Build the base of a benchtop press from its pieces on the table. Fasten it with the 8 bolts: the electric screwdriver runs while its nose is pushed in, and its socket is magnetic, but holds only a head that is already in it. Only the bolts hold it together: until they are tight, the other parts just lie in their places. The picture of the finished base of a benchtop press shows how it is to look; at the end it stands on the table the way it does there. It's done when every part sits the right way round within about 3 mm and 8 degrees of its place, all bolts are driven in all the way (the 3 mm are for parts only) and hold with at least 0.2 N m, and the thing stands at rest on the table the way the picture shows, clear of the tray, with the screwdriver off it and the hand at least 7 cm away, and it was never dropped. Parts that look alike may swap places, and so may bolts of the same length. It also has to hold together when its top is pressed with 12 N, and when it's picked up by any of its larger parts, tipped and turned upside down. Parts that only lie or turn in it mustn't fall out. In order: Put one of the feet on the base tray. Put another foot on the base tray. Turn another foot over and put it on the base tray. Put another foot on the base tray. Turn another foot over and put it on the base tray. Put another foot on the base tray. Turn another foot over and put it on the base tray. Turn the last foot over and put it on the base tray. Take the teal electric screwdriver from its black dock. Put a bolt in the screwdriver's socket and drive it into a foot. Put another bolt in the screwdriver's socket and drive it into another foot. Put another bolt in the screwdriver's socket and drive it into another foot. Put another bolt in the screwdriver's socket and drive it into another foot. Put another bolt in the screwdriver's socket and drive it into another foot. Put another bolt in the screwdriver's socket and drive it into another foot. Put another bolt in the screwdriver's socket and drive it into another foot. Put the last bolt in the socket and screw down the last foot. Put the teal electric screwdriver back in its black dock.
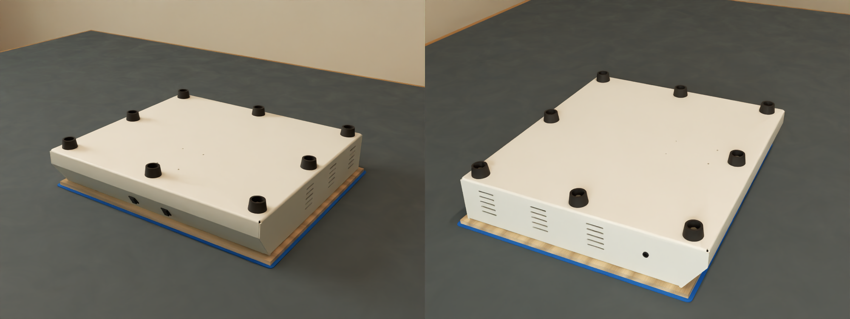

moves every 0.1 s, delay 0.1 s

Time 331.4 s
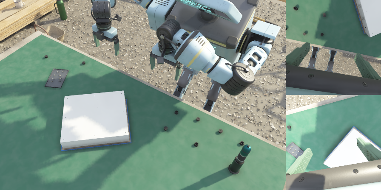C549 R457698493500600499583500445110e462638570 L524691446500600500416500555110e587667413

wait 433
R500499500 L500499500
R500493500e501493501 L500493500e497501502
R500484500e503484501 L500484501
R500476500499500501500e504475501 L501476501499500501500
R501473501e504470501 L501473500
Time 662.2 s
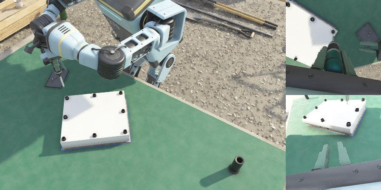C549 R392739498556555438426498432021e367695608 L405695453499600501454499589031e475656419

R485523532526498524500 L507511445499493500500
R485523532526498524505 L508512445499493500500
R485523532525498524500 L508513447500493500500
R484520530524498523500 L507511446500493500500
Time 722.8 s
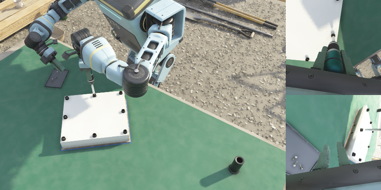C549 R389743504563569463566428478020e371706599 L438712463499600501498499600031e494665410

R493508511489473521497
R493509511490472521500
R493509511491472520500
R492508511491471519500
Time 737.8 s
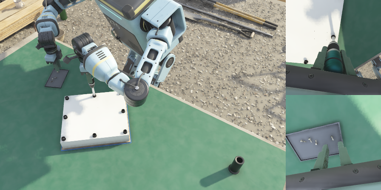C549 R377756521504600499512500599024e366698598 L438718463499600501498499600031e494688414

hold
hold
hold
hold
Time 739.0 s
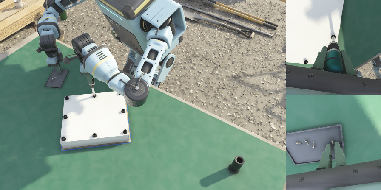C549 R377762521504600500506500600008e367700598 L438718462499600501498499600031e494688414

hold
R500501500
R500501500500500500503
R500500500500500500503
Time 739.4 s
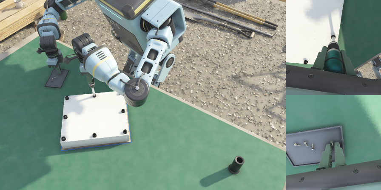C549 R377763522504600499506500600008e368700598 L438718462499600501498499600031e494688414

R499500500500500500503
R498500499500500500496
R497500499
R496500500
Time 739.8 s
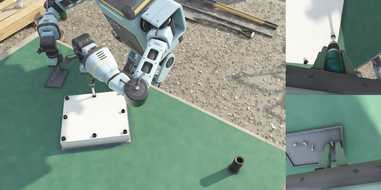C549 R377763521504600499506500600005e368700598 L438718462499600501498499600031e494688414

R496500501
R497500500 L500504500
hold
hold
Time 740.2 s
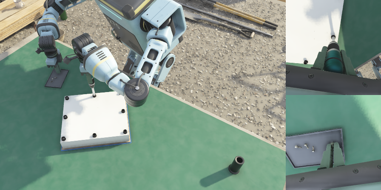C549 R375763522504600499505500600005e367700598 L438718463499600501498499600031e494688414

R500500500500500500495
hold
hold
hold
hold
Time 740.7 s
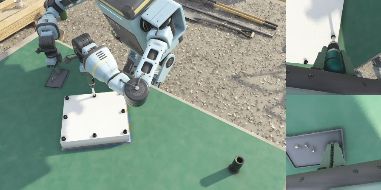C549 R375763522504600499505501600005e367700598 L438718463499600501498499600031e494688414

hold
hold
hold
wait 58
R500497499 L500502500
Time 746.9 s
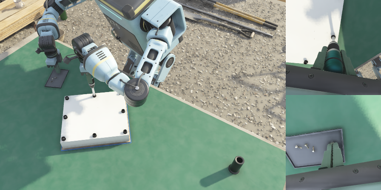C549 R375763522504600499505500600002e367700598 L438718463499600501498499600031e494688414

R502489497 L500496500e500490496
R504482493500503499500 L500490500e499480494
R507480488500510496500 L500485500e498474493
R510482486500518492500 L495478502e493469496
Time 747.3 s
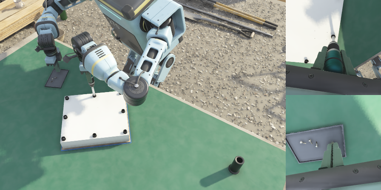C549 R377757519506600499512501599002e366699596 L438714462499600501498499600031e493681412

R511487487499526488500 L484474507500498500500e482464501
R510491489498531486500 L472471513500494500500e472457506
R509494490499533485500 L462472518500490500500e465453513
R508492489501533484500 L456472520500488501500e462460520
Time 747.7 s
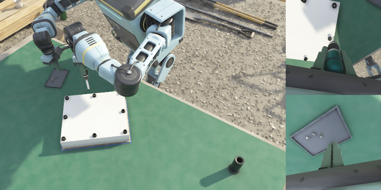C549 R381752513523597491552495585002e367701595 L427703467500600501490499599031e482664415

R509492487502533483500 L455474520500487501500
R510493487504532483500 L457477519500488500500
R509493487505532483500 L459477517500489500500
R509492488505531482500 L465481516500490501500
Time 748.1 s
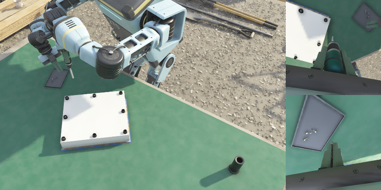C549 R385748508540590480582474551002e369704595 L408693475500600501472499596031e466654427

R509492488507530481500e503504501 L475486512500492501500
R509492488509529480500 L485491508500495501500
R509492487509529480500 L494496503
R509493488510529479500
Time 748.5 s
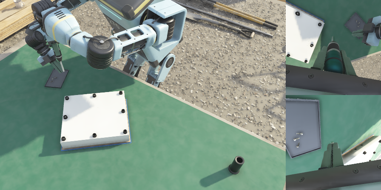C549 R389745502554579469584446508002e371707595 L401689479499600500464499593031e461651433

R508492488511527479500
R508492488511526478500 L500499500
R508491487512526477500
R508491488513525476500
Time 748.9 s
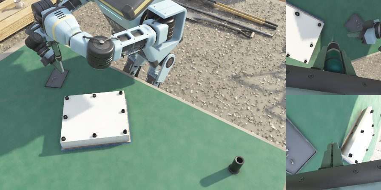C549 R392741497563566459557425468002e373710595 L401689479499600501464499593031e461652433

R508490487513524476500
R508491487513524475500
R507491487514522474500
R507491488515520474500e503504500
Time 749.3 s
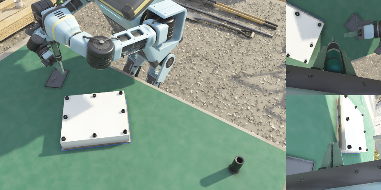C549 R395737491568551447511421439002e375713596 L401689479499600500465499593031e461652433

R507491488515519473500
R507491488515519473500
R507491488515518472500
R507491488515517472500
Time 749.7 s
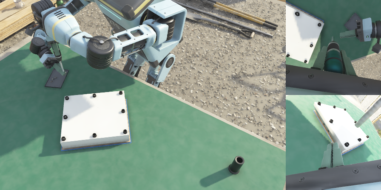C549 R397734487570537439469439427002e377714596 L401689479499600501465499593031e461652433

R506491488515516471500
R506491489515514471500
R505492490514513474500
R504494491511511478500
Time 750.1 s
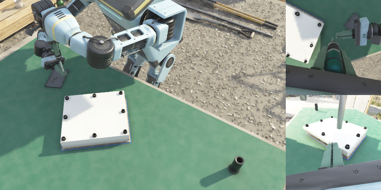C549 R400730481567522429432481430002e380718596 L401689479499600500465499593031e461652433

R503495494508508483500
R502496496505505489500e500499502
R501498498
R500499499501501499500
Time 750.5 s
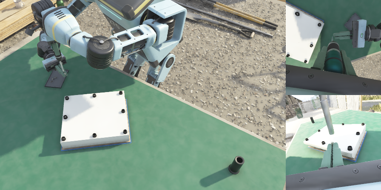C549 R401729480564516425424499435002e380718597 L401689479499600500465499593031e461651433

R500500500
R500500500500500500500
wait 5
L500501501
L501505502
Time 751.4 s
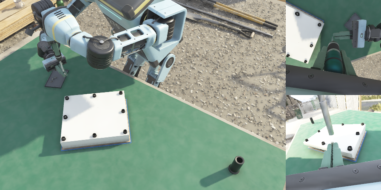C549 R401729479564516425424500435002e380718597 L401689479499600501464499593031e461652433

L501509503
L501509502
L501507501
hold
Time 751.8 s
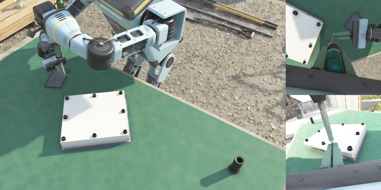C549 R401729479564516425424500435002e380718597 L401693480499600500465499593031e461654432

L500501500
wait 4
L501499501
L501500501
L500500500
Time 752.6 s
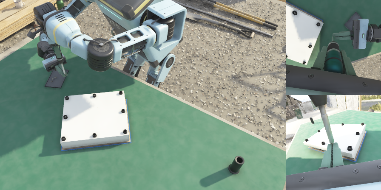C549 R401729479564516425424500435002e380718597 L401693480499600500465499594031e461654432

L500500498
L500500497
L500501499
hold
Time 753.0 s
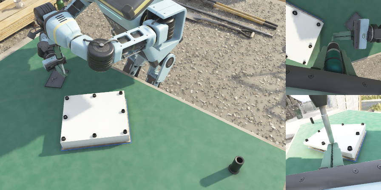C549 R401729479564516425424500435002e380718597 L401694480499600501465499594031e461655432

R500499501 L499500502
L498500501
hold
L500500500
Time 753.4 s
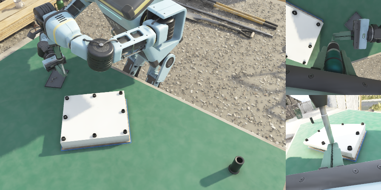C549 R401729480564516425424500435002e380718597 L401694480499600501465499594031e460655433

L501500500
hold
hold
hold
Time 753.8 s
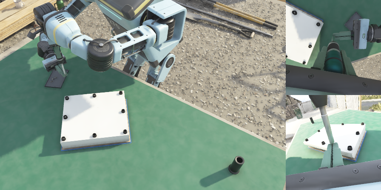C549 R401729480564516425424500435002e380718597 L401694480499600501465499593031e461655432

Le496524503
hold
hold
L500500500
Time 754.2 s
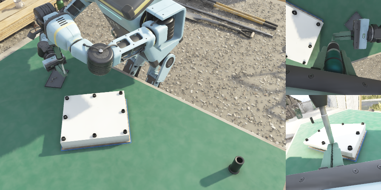C549 R401729480564516425424500435002e380718597 L401694480499600501465499593031e460660433

L500503500e501498499
L500506500e502496498
L500506499
L500505500e501495498
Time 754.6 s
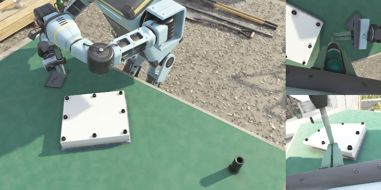C549 R401729480564517425424500435002e380718597 L401695480499600501465499593031e460659433

hold
hold
hold
L499502500
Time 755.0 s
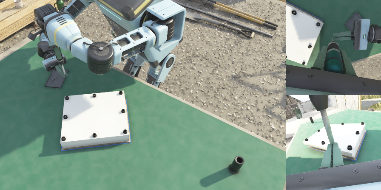C549 R401729480564517425424500435002e380718597 L401695480499600500464499593031e460658432

L500500500e501495500
L500497500
hold
hold
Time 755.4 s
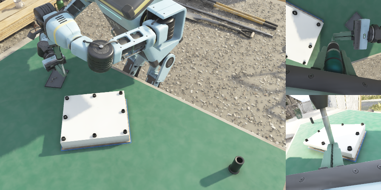C549 R401728480564516425424500435002e380718597 L401694480499600500464499593031e461656432

hold
hold
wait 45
R500499500499500500515
R500500500500500500500
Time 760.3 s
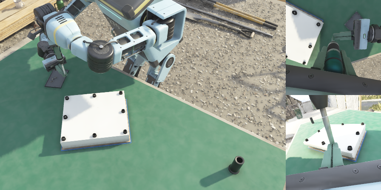C549 R401729480564516425424500435001e380718597 L401694480499600500465499593031e460656432

hold
hold
hold
hold
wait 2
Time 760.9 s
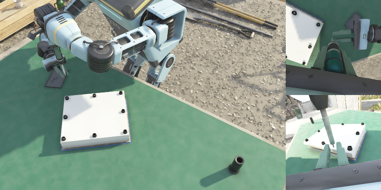C549 R401729480564516425424500435016e380718597 L401695480499600501465499593031e461657432

hold
R496500504 L502495497e503490498
R490501510 L505490493e508481494
R486504514497498504500 L510489482500499500500
R486508514493495510500 L516495471500497500500e522494479
